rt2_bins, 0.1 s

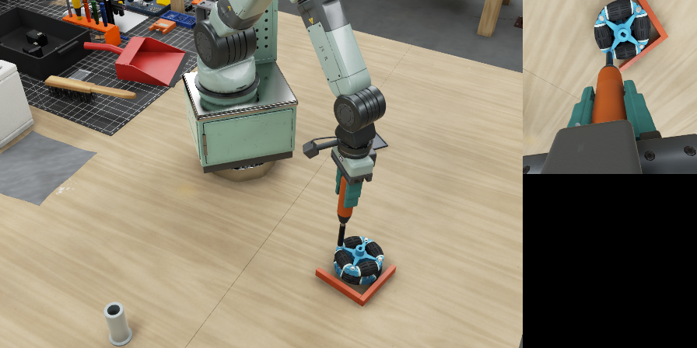R 426 128 218, 0 -1 -100, 100 4 0, 33. Camera 1254 -290 1082, -72 20 -66, 27 96 0

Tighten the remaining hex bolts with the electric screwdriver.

0 128 128 127 128 128 128 192
